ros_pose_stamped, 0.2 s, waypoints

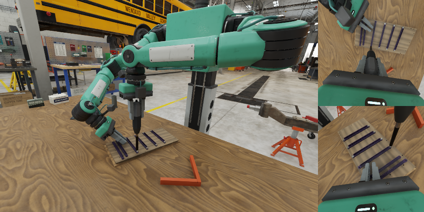R 552 -62 791, -52 48 -71, 67 74 0, 8. L 554 33 944, 0 1 -100, -96 28 0, 30. Base. Camera 887 406 1155, -74 -59 -33, -64 77 4
right_pose: {position: {x: 0.5521, y: -0.0620, z: 0.7905}, orientation: {x: -0.333, y: -0.861, z: -0.139, w: 0.358}}
right_gripper: {position: 0.0077}
left_pose: {position: {x: 0.5543, y: 0.0326, z: 0.9437}, orientation: {x: -0.598, y: 0.801, z: 0.001, w: 0.003}}
left_gripper: {position: 0.0299}
base: {forward: 0.0000, left: 0.0000, turn_left: 0.000}

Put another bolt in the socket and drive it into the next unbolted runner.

right_pose: {position: {x: 0.5520, y: -0.0620, z: 0.7904}, orientation: {x: -0.333, y: -0.861, z: -0.139, w: 0.358}}
right_gripper: {position: 0.0088}
left_pose: {position: {x: 0.5547, y: 0.0312, z: 0.9437}, orientation: {x: -0.598, y: 0.801, z: 0.001, w: 0.003}}
left_gripper: {position: 0.0198}
base: {forward: 0.0000, left: 0.0001, turn_left: 0.000}
